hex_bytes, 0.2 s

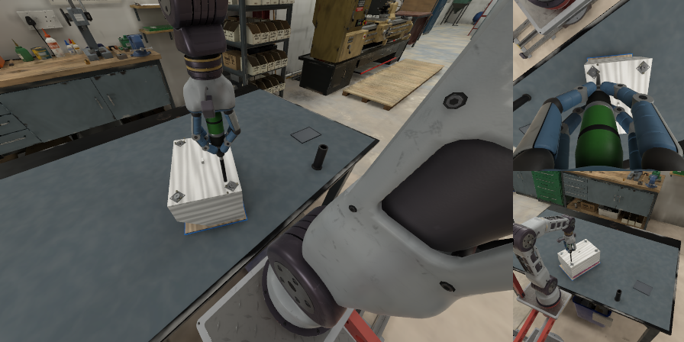R -89 252 337, -1 100 0, -98 -1 -19, 4, tips 19 -10 145, 18 10 145, -18 12 145, -18 -12 145. Base. Camera 570, 0 72 70, 100 0 0

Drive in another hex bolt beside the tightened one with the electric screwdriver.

8467FA82A800800800FFF800800800800800800800800800800800800800800800
